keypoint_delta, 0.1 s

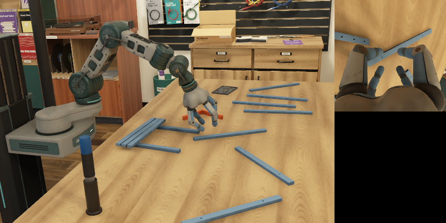R 134 568 1512, 41 91 7, 55 -18 -82, 58, tips 0 -38 157, 39 0 158, 0 38 158, -39 0 158. Base. Camera 1400, -2 32 95, 100 5 0

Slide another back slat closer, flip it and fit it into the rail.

R513498503467512484505500510t500500500i500500500m500500500r499500500
